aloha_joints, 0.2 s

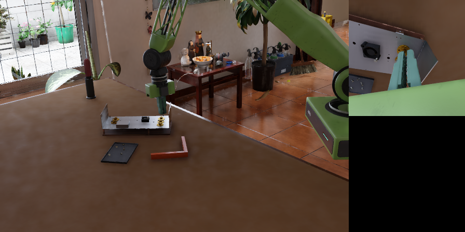R joints 19 46 114 8 25 -145, 742 -220 46, -4 8 -100, -88 -48 0, 5. Torso joints 632. Base. Camera 608 1386 725, 5 -92 -39, -100 -4 -4
[0.331, 0.797, 1.984, 0.139, 0.428, -2.538, 0.05, 0.632, 0.000, 0.000, 0.000]

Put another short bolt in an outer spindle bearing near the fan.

[0.331, 0.802, 1.987, 0.141, 0.421, -2.540, 0.00, 0.632, 0.000, 0.000, 0.000]
